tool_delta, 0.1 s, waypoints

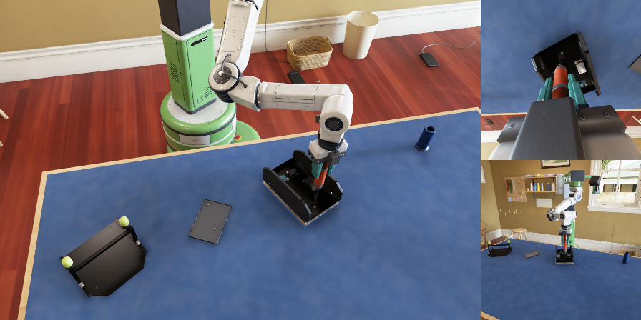R 241 887 732, -1 100 0, -94 0 -35, 30. Base. Camera 1819, 0 75 66, 100 0 0

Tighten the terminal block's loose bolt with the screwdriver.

R499500503500500500470 B500500500
